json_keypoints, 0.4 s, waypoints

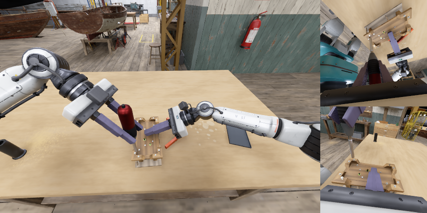R 445 42 847, -5 89 -46, 100 5 0, 0. L 348 67 988, -24 -67 -70, 94 -35 1, 36. Base. Camera 152 -3 1277, 73 -2 -68, -3 -100 0
{"right": {"points": [450.9, -64.4, 901.5, 435.5, 41.7, 846.6, 455.5, 42.7, 846.6]}, "left": {"points": [377.3, 147.1, 1072.4, 374.3, 57.1, 988.4, 321.8, 76.7, 987.9]}, "base": [0.0, 0.0, 0.000]}

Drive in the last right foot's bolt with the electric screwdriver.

{"right": {"points": [450.6, -64.7, 897.0, 434.9, 40.6, 840.7, 454.8, 41.6, 840.7]}, "left": {"points": [381.5, 89.8, 1075.9, 361.5, 5.9, 991.8, 342.7, 12.9, 991.7]}}
